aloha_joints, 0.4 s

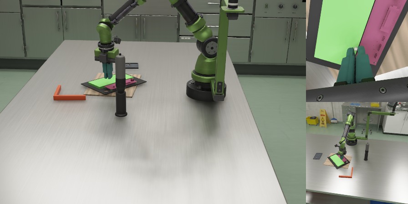R joints -14 32 -20 101 -10 57 -97, 426 -36 63, -2 -11 -99, -96 26 -1, 6. Camera 156 1829 712, 4 -92 -38, -100 -4 1
[-0.238, 0.563, -0.341, 1.769, -0.178, 1.000, -1.688, 0.07]

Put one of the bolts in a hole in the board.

[-0.387, 0.635, -0.351, 1.722, -0.322, 1.004, -1.615, 0.08]
